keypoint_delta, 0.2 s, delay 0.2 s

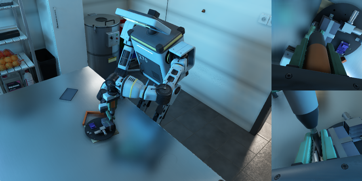R -108 1040 1068, 41 25 -88, -91 0 -42, 17. L -103 943 1066, -1 100 -1, -78 -2 -63, 34. Base. Camera 1113, 3 60 80, 100 -5 0

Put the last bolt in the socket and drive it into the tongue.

R500500500486499493515499507 L500498500527501522474499480 B500500500
